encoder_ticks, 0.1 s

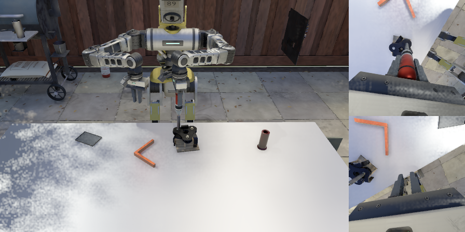R joints 86 43 -77 103 -90 101 79, 442 -180 970, 0 -1 -100, -35 -94 0, 18. L joints 95 9 -82 66 -88 100 -25, 514 22 1009, -1 0 -100, -99 -13 1, 33. Torso joints 383. Base. Camera 1594 -27 1685, -82 2 -58, 2 100 1
3028,2542,1171,3219,1020,3194,2951,18,3134,2152,1111,2800,1043,3184,1765,33,383,0,0,2048

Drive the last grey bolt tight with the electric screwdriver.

3028,2542,1171,3220,1020,3193,2951,18,3132,2152,1110,2801,1042,3183,1765,24,383,0,0,2048
